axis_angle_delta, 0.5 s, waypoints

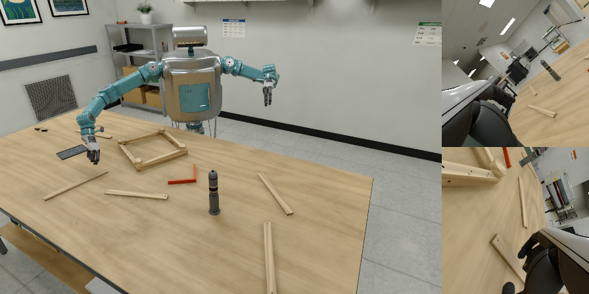R 573 -599 50, 16 -30 -94, 89 46 0, 29, tips 16 17 107, 16 78 108, 6 43 74. L 570 321 263, 40 -14 -90, -85 31 -43, 96, tips 15 12 123, 21 -106 124, 4 -106 125. Base. Camera 1827 -236 761, -85 20 -49, 24 97 -2

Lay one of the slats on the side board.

right position: 0.0 0.0 0.0; rotation: 0.03 -0.97 0.25 0.1; gripper: 2.8; thumb: 0.0 0.0 0.0; index: 0.0 0.0 0.0; middle: 0.0 0.0 -0.1
left position: 0.1 0.0 -0.1; rotation: 0.57 0.79 0.22 0.2; thumb: 0.0 0.0 0.0
base: -1.4 -2.9 6.2
